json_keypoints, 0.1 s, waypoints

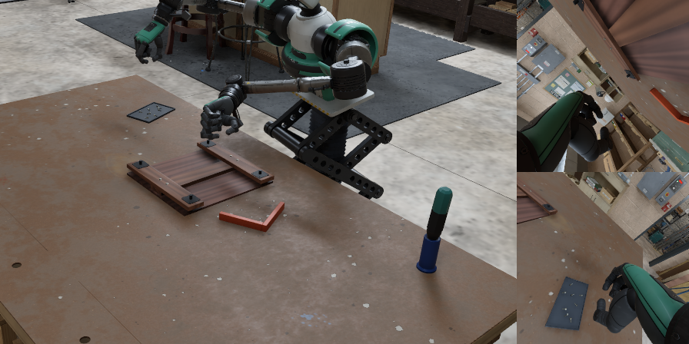R 572 -230 933, 0 0 -100, 97 26 0, 8, tips 17 31 107, 18 64 108, 6 43 74, -10 40 66, -21 39 60. L 616 387 938, 16 98 -8, -96 18 21, 9, tips 17 -30 106, 18 -64 108, 6 -44 75, -10 -40 66, -21 -39 60. Base. Camera 1413 1854 1714, -47 -75 -47, -86 50 5
{"right": {"points": [571.9, -230.7, 1052.7, 558.4, -233.8, 932.7, 585.3, -226.7, 932.7], "thumb": [17.3, 30.8, 106.8], "index": [17.7, 63.9, 108.3], "middle": [6.5, 43.3, 74.3], "ring": [-9.8, 40.3, 66.0], "little": [-21.4, 39.0, 59.5]}, "left": {"points": [596.8, 269.2, 947.4, 602.7, 389.7, 940.9, 630.2, 384.7, 934.9], "thumb": [17.5, -30.1, 106.1], "index": [17.6, -63.7, 107.9], "middle": [6.5, -43.7, 74.6], "ring": [-9.7, -40.2, 66.0], "little": [-21.1, -39.0, 59.8]}, "base": [0.0, 0.0, 0.000]}

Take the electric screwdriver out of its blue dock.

{"right": {"points": [571.6, -229.7, 1052.8, 558.3, -233.4, 932.8, 585.8, -226.3, 932.9], "thumb": [17.3, 30.8, 106.7], "index": [17.7, 63.8, 108.2], "middle": [6.4, 43.3, 74.4], "ring": [-9.8, 40.5, 66.1], "little": [-21.3, 39.0, 59.6]}, "left": {"points": [598.9, 269.7, 947.1, 603.8, 390.2, 940.0, 631.5, 385.3, 934.2], "thumb": [17.5, -29.9, 106.1], "index": [17.3, -63.7, 107.8], "middle": [6.5, -43.7, 74.8], "ring": [-9.8, -40.6, 65.6], "little": [-21.1, -39.4, 59.1]}, "base": [-30.1, 66.2, 0.035]}
